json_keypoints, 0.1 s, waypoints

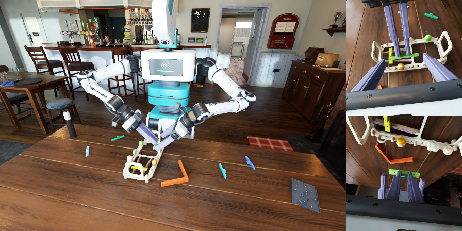R 452 12 164, 0 70 -71, -100 -1 0, 17. L 451 44 162, 0 -71 -70, -100 0 0, 104. Base. Camera 1105 233 644, -88 -17 -45, -19 98 1
{"right": {"points": [452.2, -72.2, 249.7, 470.3, 12.3, 164.4, 433.7, 12.1, 164.3]}, "left": {"points": [451.2, 128.9, 246.8, 389.6, 43.7, 162.2, 513.1, 43.5, 162.6]}, "base": [0.0, 0.0, 0.000]}

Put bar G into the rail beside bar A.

{"right": {"points": [469.0, -89.3, 229.4, 478.3, -2.5, 146.4, 459.2, -7.5, 141.5]}, "left": {"points": [448.3, 184.5, 257.0, 387.0, 99.0, 172.4, 510.5, 98.9, 173.2]}, "base": [0.1, 0.0, 0.000]}
